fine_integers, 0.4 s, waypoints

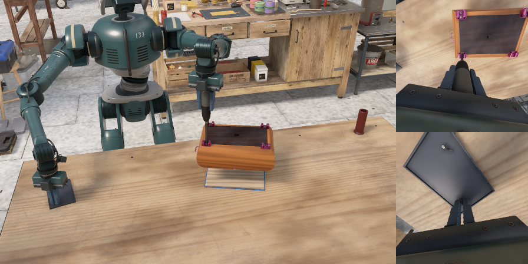R 583 -330 16, 6 -2 -100, 27 96 0, 7. L 591 250 348, 1 0 -100, 54 84 0, 32. Base. Camera 1783 12 994, -84 15 -53, 19 98 -3
58291,-32996,1601,4248,30521,-179,715,59132,24963,34794,8737,30083,-39,3191,0,0,0

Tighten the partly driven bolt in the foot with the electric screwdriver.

58386,-32918,1601,4333,31156,-71,858,59182,25046,33993,8748,30175,-16,0,-3,21,1
